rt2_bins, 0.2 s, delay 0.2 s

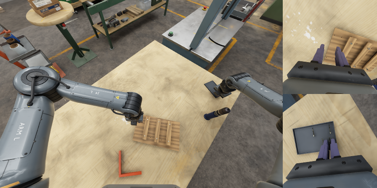R 560 -623 24, 17 -39 -90, -91 -41 0, 11. L 339 38 81, -1 -1 -100, -9 -100 1, 38. Base. Head 0 64. Camera 222 0 717, 44 0 -90, 0 -100 0

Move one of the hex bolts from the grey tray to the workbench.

0 128 129 126 128 128 128 225 128 128 128 128 128 128 153 128 128 128 128 128
